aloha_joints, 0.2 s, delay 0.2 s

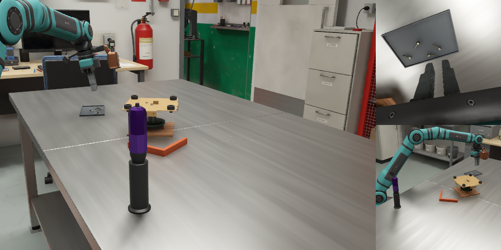R joints -53 30 71 -11 77 80, 630 694 95, 18 -8 -98, 41 91 0, 14. Base. Camera 198 -794 398, 49 82 -29, 86 -51 2
[-0.930, 0.520, 1.231, -0.197, 1.346, 1.392, 0.13, 0.000, 0.000, 0.000]

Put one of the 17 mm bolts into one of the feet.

[-0.957, 0.471, 1.345, -0.347, 1.156, 1.167, 0.13, 0.000, 0.000, 0.000]
